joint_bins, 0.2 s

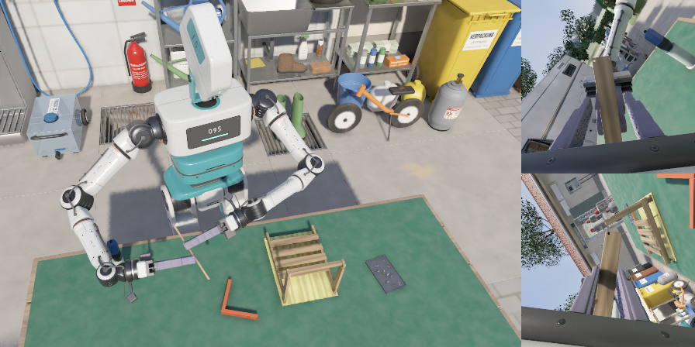R joints 24 60 -35 82 -25 69 27, 474 -219 255, 19 98 -4, -59 8 -81, 29. L joints 61 19 -81 95 -66 16 -107, 435 -214 284, 7 -99 -15, -59 8 -80, 57. Torso joints 405. Base. Camera 1206 -378 1395, -62 34 -71, 44 90 4

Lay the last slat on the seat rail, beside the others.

128 128 128 128 128 128 128 0 128 128 128 128 128 128 128 33 128 128 128 128
